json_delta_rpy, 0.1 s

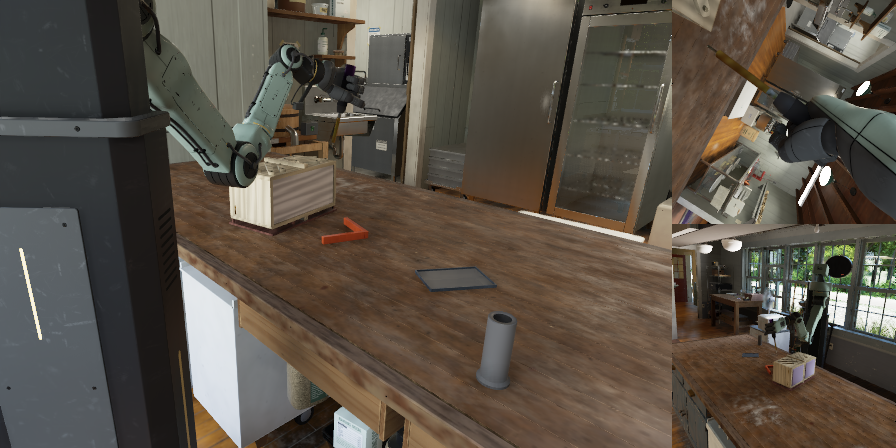R 688 -445 357, -14 -96 -26, 99 -12 -8, 0, tips 44 76 123, 27 50 77, 7 48 77, -13 45 71. Base. Camera -622 -312 425, 95 -3 -32, -3 -100 2

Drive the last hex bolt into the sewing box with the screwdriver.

{"arm": {"position": {"x": 16.6, "y": 15.8, "z": 2.3}, "rotation": {"roll": -2.2, "pitch": 0.0, "yaw": 2.4}}}
